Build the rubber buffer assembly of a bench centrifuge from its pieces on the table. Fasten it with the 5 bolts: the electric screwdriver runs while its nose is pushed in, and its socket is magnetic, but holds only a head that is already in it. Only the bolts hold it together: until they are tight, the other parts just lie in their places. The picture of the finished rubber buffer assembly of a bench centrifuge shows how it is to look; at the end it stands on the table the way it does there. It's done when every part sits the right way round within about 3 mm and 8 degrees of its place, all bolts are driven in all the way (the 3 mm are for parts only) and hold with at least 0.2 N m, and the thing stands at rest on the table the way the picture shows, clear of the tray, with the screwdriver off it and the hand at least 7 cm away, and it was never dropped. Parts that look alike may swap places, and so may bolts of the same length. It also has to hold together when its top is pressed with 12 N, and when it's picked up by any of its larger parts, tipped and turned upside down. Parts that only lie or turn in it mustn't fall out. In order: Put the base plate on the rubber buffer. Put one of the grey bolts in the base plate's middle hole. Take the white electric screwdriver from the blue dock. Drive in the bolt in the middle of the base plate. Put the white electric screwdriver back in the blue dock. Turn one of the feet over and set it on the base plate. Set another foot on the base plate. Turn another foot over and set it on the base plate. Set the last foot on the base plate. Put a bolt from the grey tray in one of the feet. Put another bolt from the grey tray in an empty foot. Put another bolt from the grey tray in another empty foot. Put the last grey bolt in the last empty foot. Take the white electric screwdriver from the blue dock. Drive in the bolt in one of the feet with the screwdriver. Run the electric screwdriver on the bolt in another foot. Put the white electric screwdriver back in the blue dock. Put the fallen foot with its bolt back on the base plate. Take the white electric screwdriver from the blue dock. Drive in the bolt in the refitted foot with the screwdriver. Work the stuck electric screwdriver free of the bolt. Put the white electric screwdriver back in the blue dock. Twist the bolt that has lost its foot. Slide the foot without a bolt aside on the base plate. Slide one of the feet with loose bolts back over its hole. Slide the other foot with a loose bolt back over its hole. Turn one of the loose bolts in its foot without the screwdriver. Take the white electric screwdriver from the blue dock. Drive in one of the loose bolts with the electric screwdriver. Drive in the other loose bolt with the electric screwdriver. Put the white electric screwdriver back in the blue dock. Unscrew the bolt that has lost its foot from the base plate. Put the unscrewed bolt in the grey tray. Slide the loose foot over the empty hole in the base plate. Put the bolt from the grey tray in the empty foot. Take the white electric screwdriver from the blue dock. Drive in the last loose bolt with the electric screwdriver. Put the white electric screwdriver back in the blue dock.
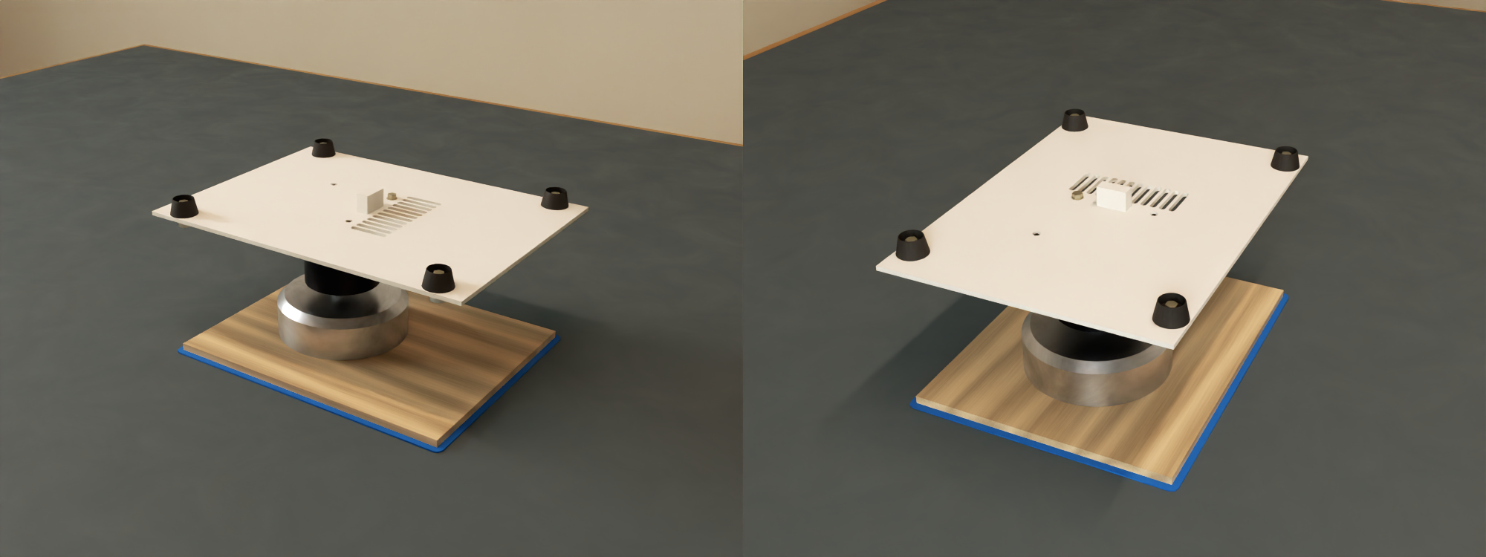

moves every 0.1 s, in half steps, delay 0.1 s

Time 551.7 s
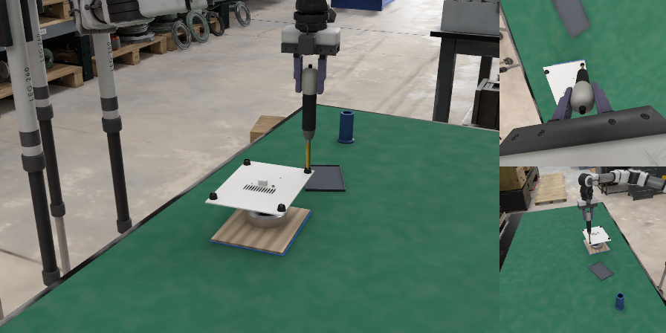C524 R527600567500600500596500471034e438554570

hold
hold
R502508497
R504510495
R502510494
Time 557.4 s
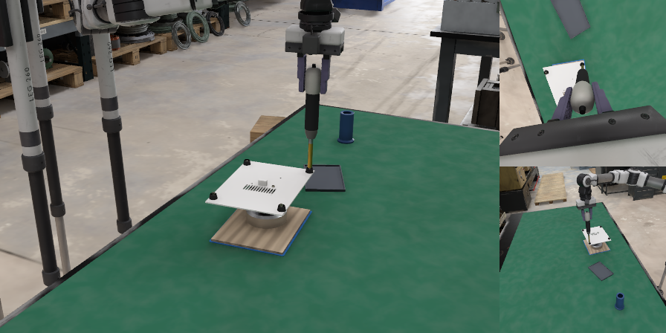C524 R529600567499600500596501471034e440554571

R498510496
R497510498
R496512502
R494512501
R493512500
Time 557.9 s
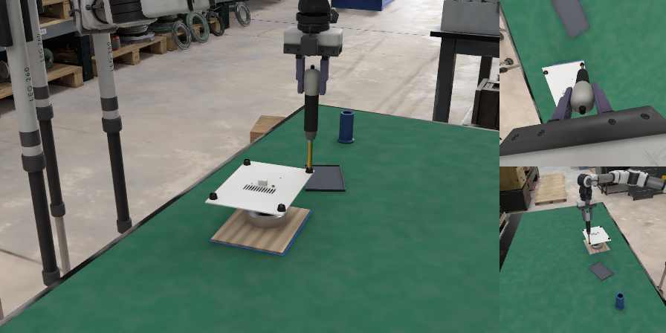C524 R528600567500600500596500471034e438554571

R494512495
R495512494
R496512492
R499512492
R502512494
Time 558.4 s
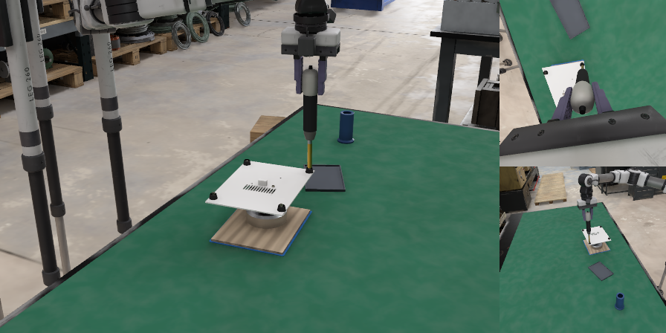C524 R528600566502600501596499471034e437555570

R505512496
R506510499
R503510500
R499510502
R498510503
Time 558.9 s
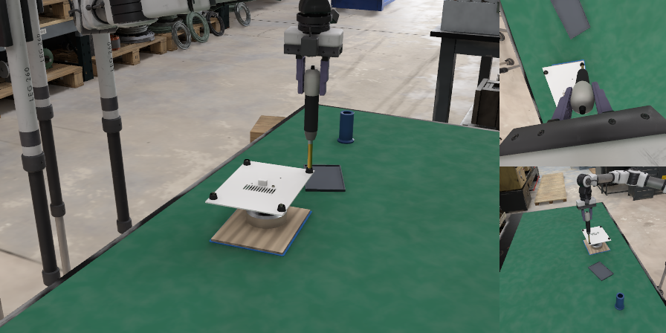C524 R529600566500600501596501471034e439555571

R494510501
R494510498
R494510495
R496510495
hold
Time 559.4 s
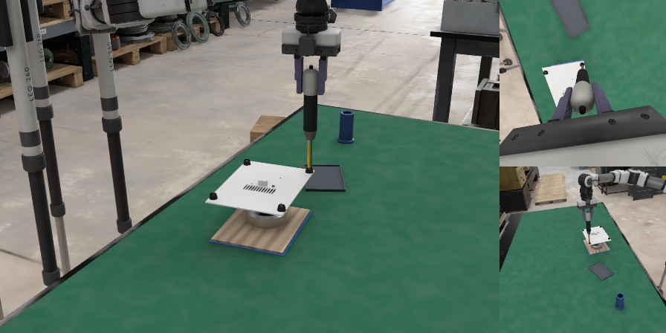C524 R528600566501600500596499471034e437555570

R501510496
R502510497
hold
R501510498
hold
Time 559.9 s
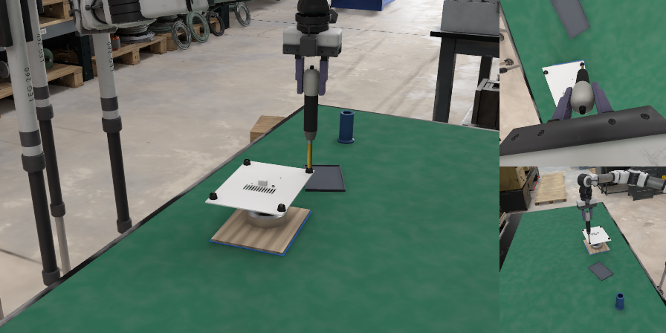C524 R528600566500600501596500471034e439555571

R498510499
R497510500
hold
R497510498
R498510496
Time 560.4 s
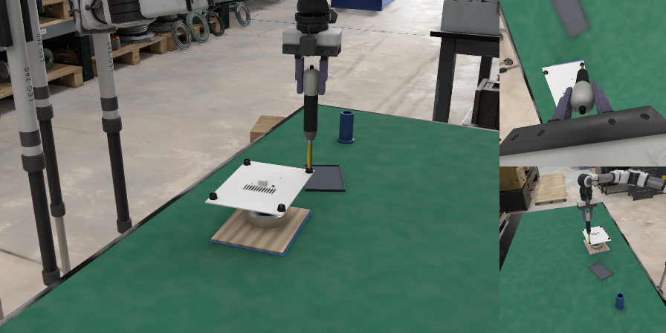C524 R528600566501600500596499471034e438555570

hold
hold
R500512497
hold
hold
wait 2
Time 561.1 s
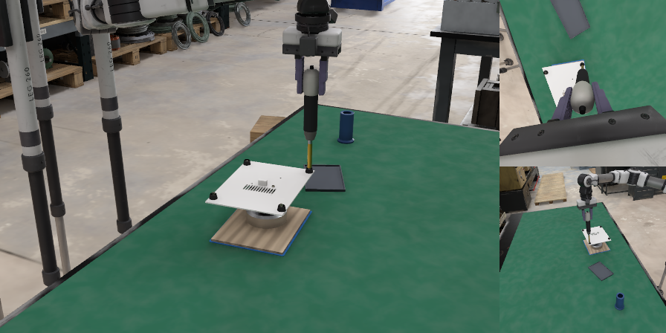C524 R528600566500600500596500471034e438555570

hold
hold
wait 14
R500510497
R498506496
R498500496
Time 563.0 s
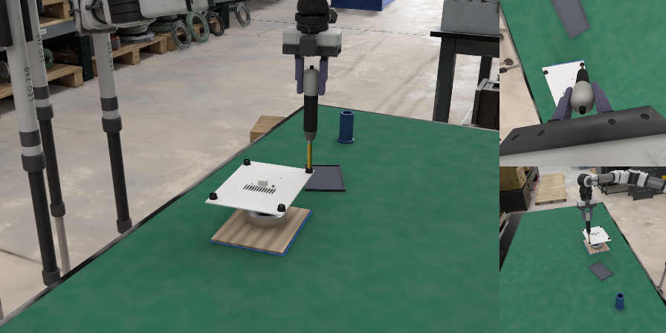C524 R528600566500600500596500471034e438555571

R496488495
R498476493
R499464492
R500452493
R498458493
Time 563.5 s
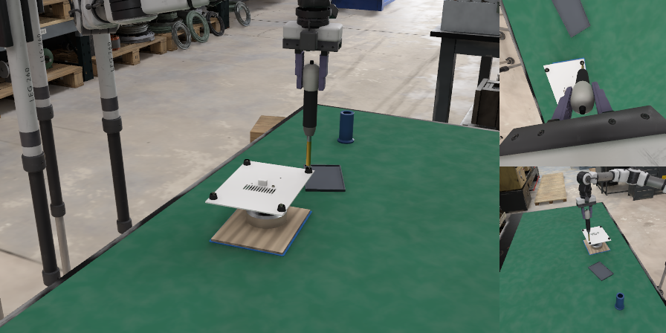C524 R528595565499600500596501471034e439551572

R498470493
R498484496
hold
hold
hold
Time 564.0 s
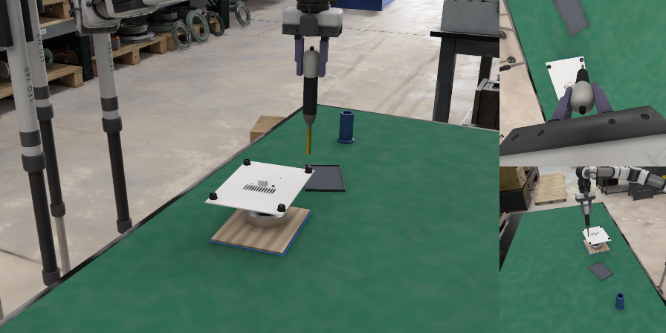C524 R528590564499600500596500471034e439549572

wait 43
R500504503
R502514504
R502528507
R503538510
R501534508
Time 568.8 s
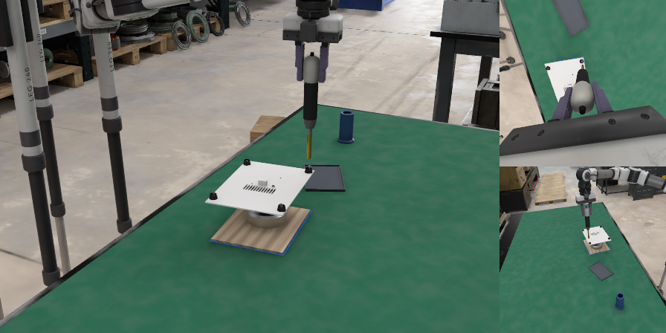C524 R528595565500600500596500471034e439552571

R499522504
R499510502
hold
hold
hold
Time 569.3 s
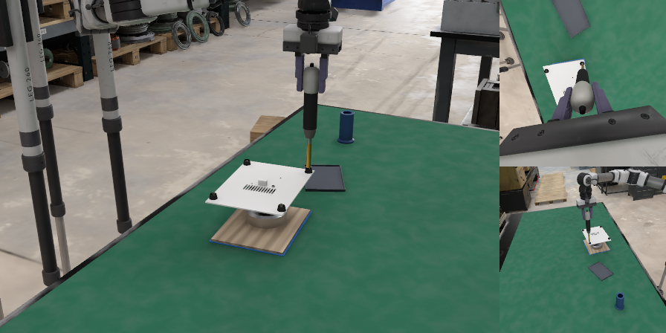C524 R528599566499600500596501471034e439554571

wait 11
R498498499
R498500499
R498502499
hold
R500500500
R500500500
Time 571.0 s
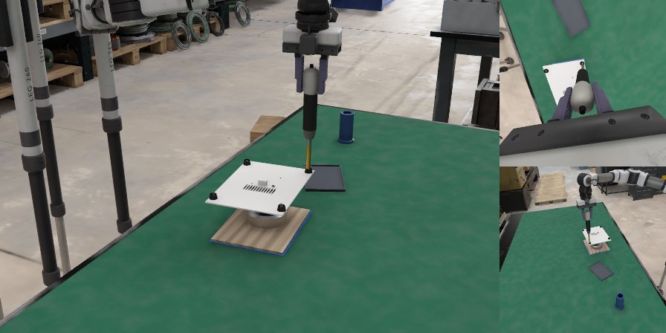C524 R528599565499600500596500471034e438554571

hold
R500500500
R500500503
R501498506
R500498507
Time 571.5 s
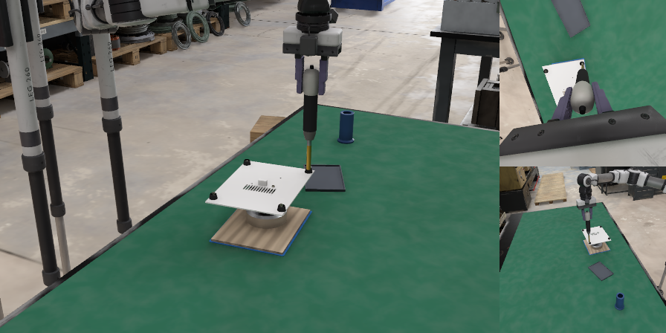C524 R528600566499600500596500471034e438554571

R501498506
hold
R500498503
R500498503
hold
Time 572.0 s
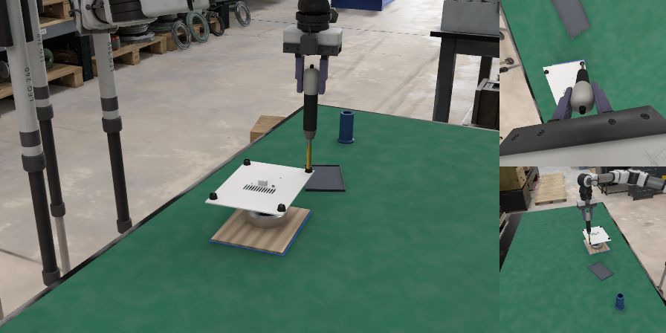C524 R528600567499600500596500471034e439554571

R500500503
R500502500
R498504499
hold
R500506497
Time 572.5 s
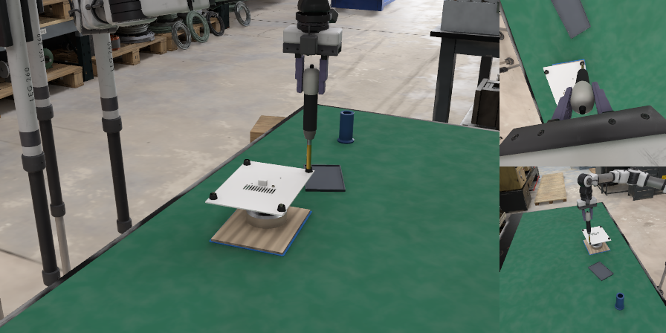C524 R528600567499600500596500471034e438554571

R500504497
R500504497
R500504497
R501504496
R501504496
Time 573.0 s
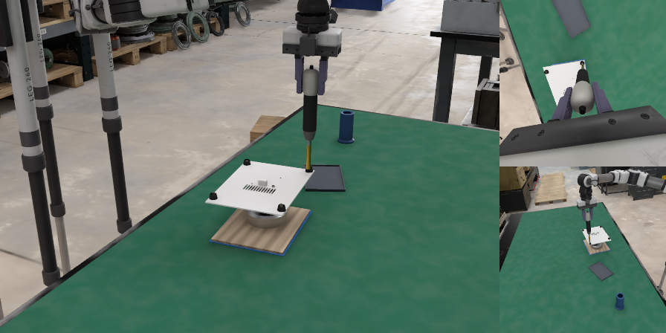C524 R528600566500600500596501471034e438554571

R499506494
R499506494
R501504496
R504504498
R503506500
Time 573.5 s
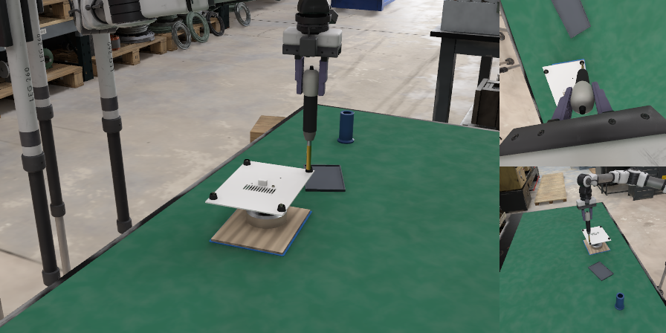C524 R528600566499600501596501471034e439555571

R502506501
R500506503
R499506502
R497506500
R497506498
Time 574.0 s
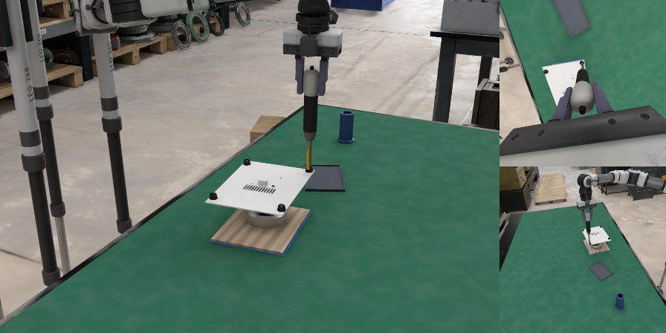C524 R528600566500600500596500472034e438554571

R496506495
hold
R502504497
R502498497
R503496500
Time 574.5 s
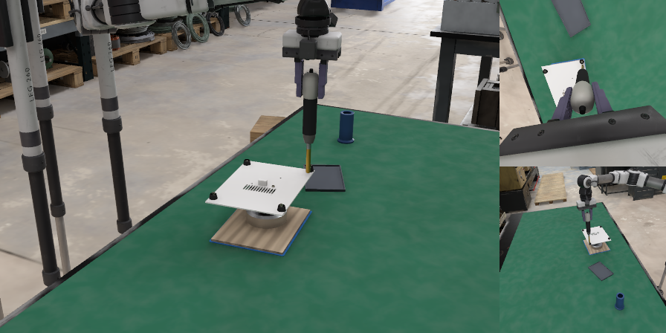C524 R528602565500600500596500471034e438555570

R502498501
R499498504
R496498502
hold
R500498500
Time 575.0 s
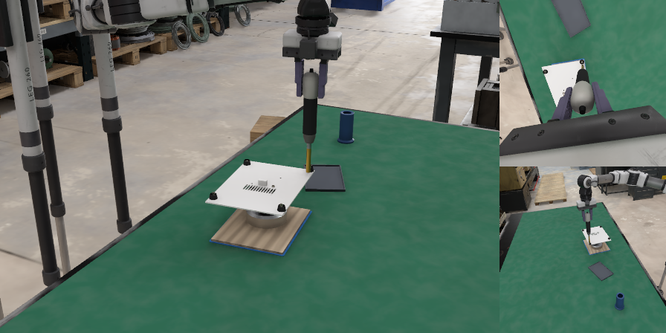C524 R528602565500600500596500471034e438555570

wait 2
R499498502
hold
R497498500
hold
R500500500
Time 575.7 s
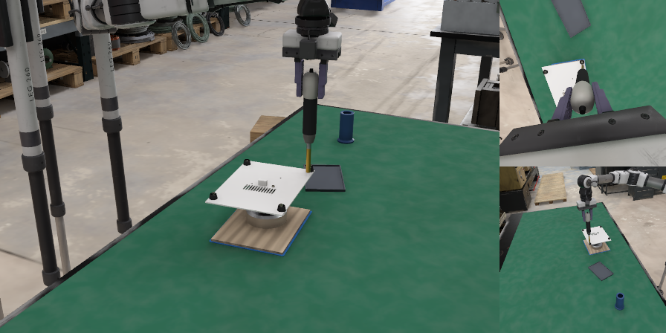C524 R528602566499600500596501471034e438555570

hold
R500500500
hold
hold
R499498502
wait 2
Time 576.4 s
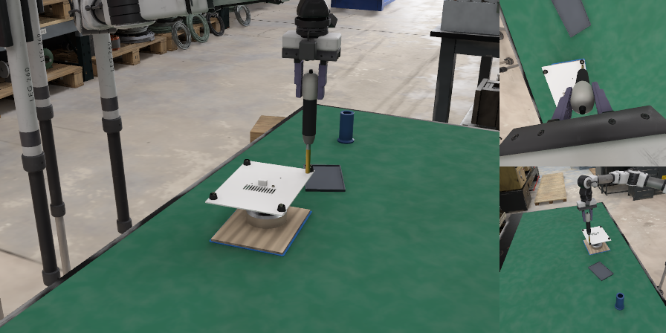C524 R528602566499600500596501471034e438555570

R500498500
R502500501
hold
R502500501
R500500500
hold
R498502499
hold
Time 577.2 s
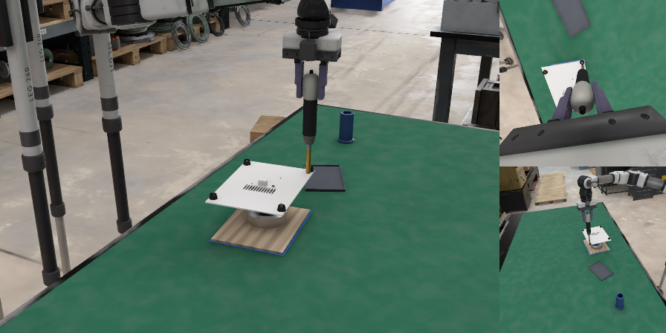C524 R528602566500600500596500471034e438555570

hold
hold
hold
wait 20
R501500498
R503498500
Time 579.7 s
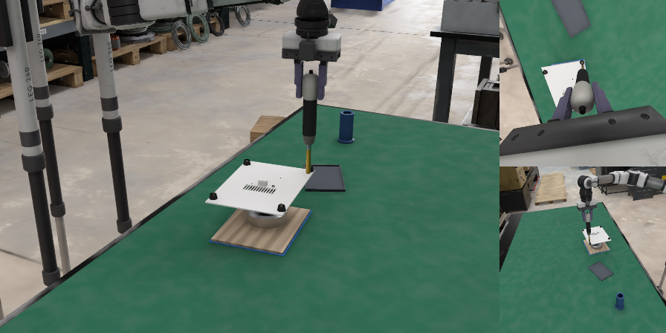C524 R528602566500600500596500471034e438555570

R502496501
R502492501
hold
R500494500
R500502500
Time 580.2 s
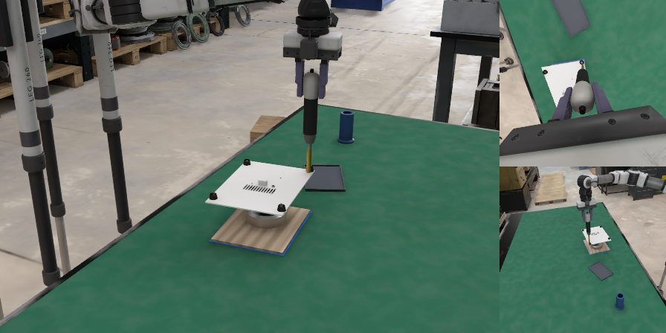C524 R528602566499600500596501471034e438555570

R501506498
R500508500
R500506500
hold
hold
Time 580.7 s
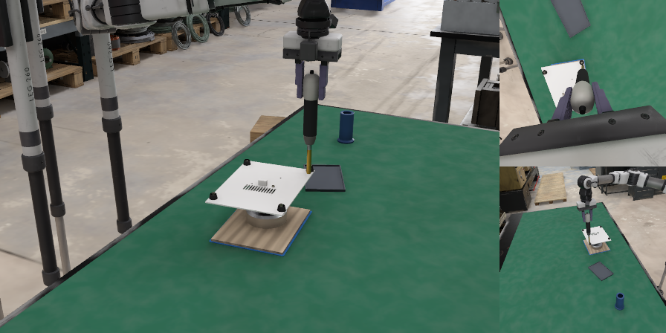C524 R528603566500600500596500471034e438556570

R500506500
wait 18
R500504500
R500502500
R499498502
R499496502
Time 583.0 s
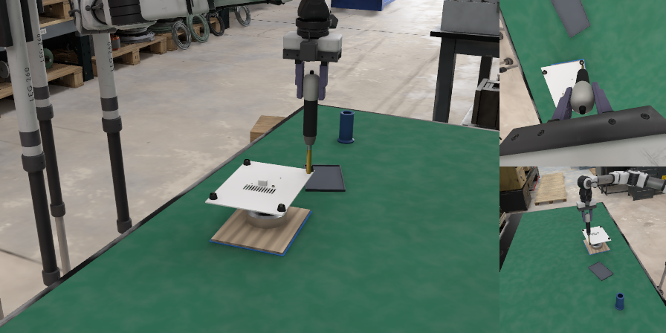C524 R528603566500600500596500471034e438555570

hold
hold
R500500500
R498504499
R498508499
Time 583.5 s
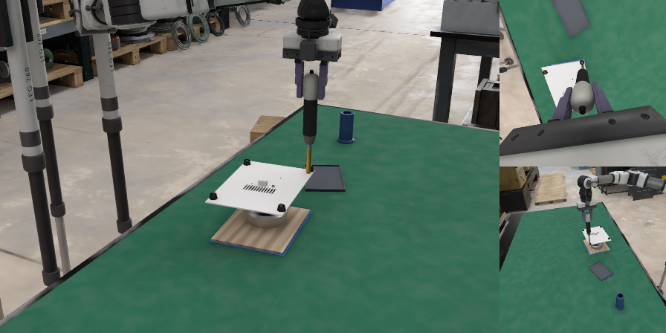C524 R528602566499600500596501471034e438555570

R500512500
hold
hold
hold
hold
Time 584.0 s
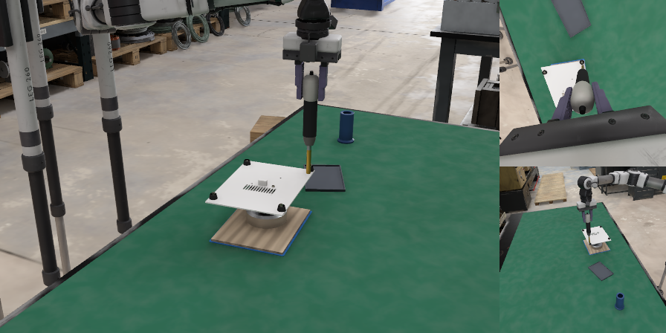C524 R528603566499600499596501472034e438556570

hold
R501508498
hold
hold
hold
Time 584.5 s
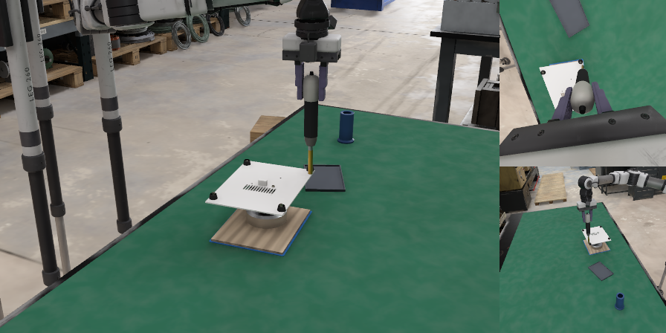C524 R528603565501600499596499471034e438556570

hold
hold
hold
hold
hold
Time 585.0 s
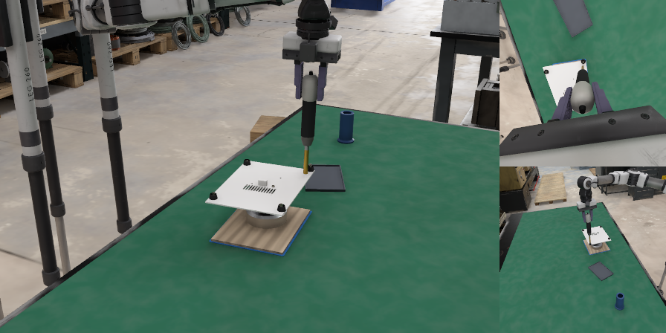C524 R528603566498600501596502472034e439556570

hold
hold
hold
hold
hold
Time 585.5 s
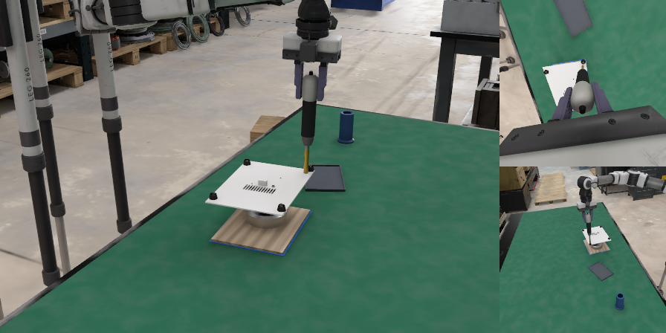C524 R528603566498600501596502472033e438556570

hold
hold
hold
R504504495
R502502497
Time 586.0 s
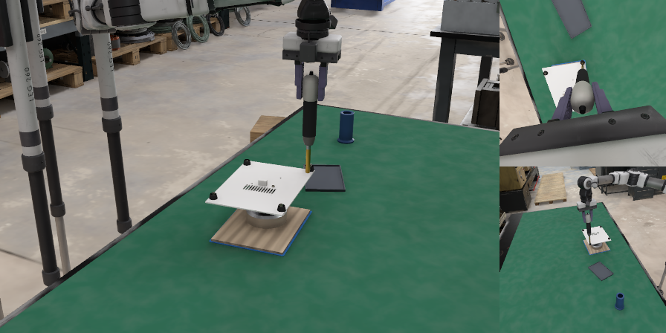C524 R528603566499600501596501472034e439556570

R501500498
R497500498
hold
hold
R500506500
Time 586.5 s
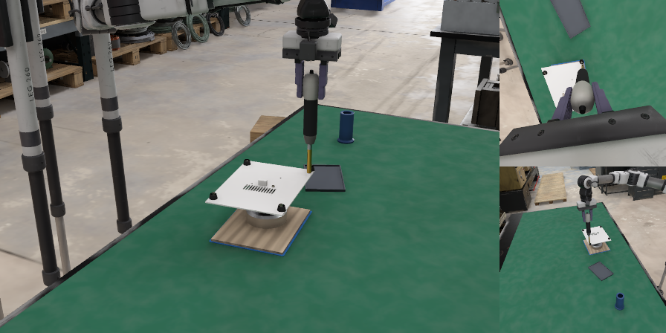C524 R528602566500600501596500471034e438556570

R500510500
R498512499
R497512498
hold
hold
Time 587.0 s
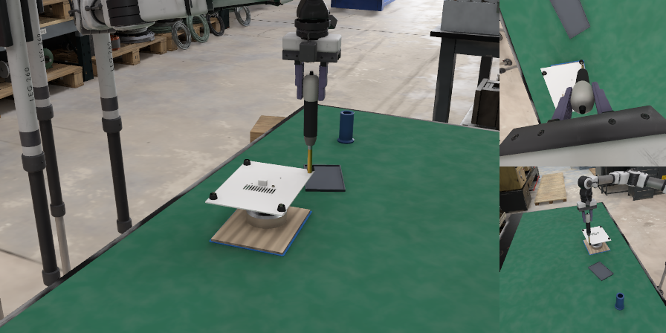C524 R528603566502600500596498472034e437556570

hold
hold
R499510504502500504490
R499510502502500504490
R500508503502500504490
